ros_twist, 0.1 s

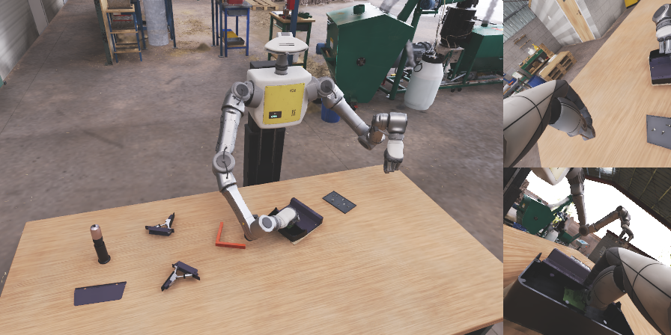R 595 -106 798, -20 54 -82, -27 77 58, 0, tips 17 40 133, 18 57 135, 7 49 68, -11 46 60. L 613 324 1017, 0 0 -100, -90 43 0, 0, tips 19 -45 122, 20 -54 123, 7 -48 70, -11 -46 62. Base. Camera 1573 -662 1892, -77 27 -58, 30 95 4

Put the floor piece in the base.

right_twist: {linear: {x: 0.000, y: 0.000, z: 0.000}, angular: {x: 0.00, y: 0.00, z: 0.00}}
right_gripper: {position: 0.011}
right_thumb: {thumb_x: -0.002, thumb_y: -0.021, thumb_z: 0.000}
right_index: {index_x: 0.000, index_y: 0.000, index_z: 0.000}
right_middle: {middle_x: 0.000, middle_y: 0.002, middle_z: 0.029}
right_ring: {ring_x: 0.000, ring_y: -0.008, ring_z: 0.020}
left_twist: {linear: {x: 0.000, y: 0.000, z: 0.000}, angular: {x: 0.00, y: 0.00, z: 0.00}}
left_gripper: {position: 0.000}
left_thumb: {thumb_x: 0.000, thumb_y: 0.000, thumb_z: 0.000}
left_index: {index_x: 0.000, index_y: 0.000, index_z: 0.000}
left_middle: {middle_x: 0.000, middle_y: 0.000, middle_z: 0.000}
left_ring: {ring_x: 0.000, ring_y: 0.000, ring_z: 0.000}
cmd_vel: {linear: {x: 0.000, y: 0.000}, angular: {z: 0.00}}
